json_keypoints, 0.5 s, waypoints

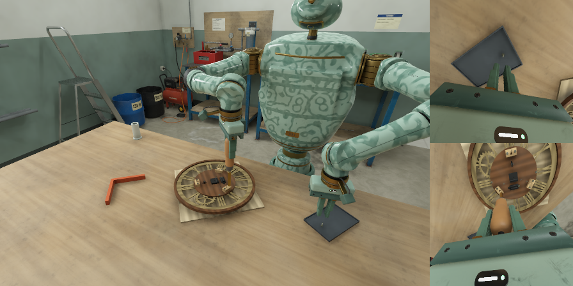R 525 -124 190, -1 0 -100, -71 -70 1, 34. L 491 189 43, 0 0 -100, 26 -97 0, 12. Base. Camera 1099 160 578, -75 -45 -49, -51 86 -1
{"right": {"points": [525.9, -124.0, 310.2, 544.3, -105.2, 190.1, 505.8, -143.2, 190.4]}, "left": {"points": [490.6, 189.2, 162.6, 494.8, 173.7, 42.6, 486.6, 204.2, 42.5]}, "base": [0.0, 0.0, 0.000]}

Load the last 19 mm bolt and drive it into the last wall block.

{"right": {"points": [525.4, -124.0, 305.6, 540.5, -108.7, 185.4, 509.0, -139.8, 185.7]}, "left": {"points": [492.1, 189.7, 162.1, 494.8, 179.8, 42.1, 489.6, 199.1, 42.0]}}
